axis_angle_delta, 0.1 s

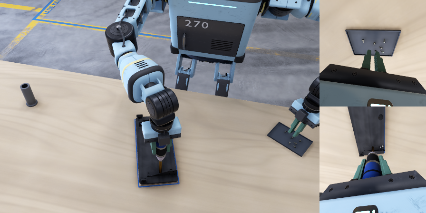R 623 -79 159, 0 -1 -100, -44 90 -1, 35. L 351 386 50, 19 -18 -97, 70 71 0, 12. Base. Camera 1185 43 959, -67 -15 -72, -23 97 1

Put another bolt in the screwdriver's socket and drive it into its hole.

right position: -0.1 0.0 0.5; rotation: 0.96 0.26 -0.11 0.2; gripper: 2.5
left position: 0.0 0.0 0.0; rotation: 0.45 0.74 0.51 0.1
base: 0.0 0.0 0.0
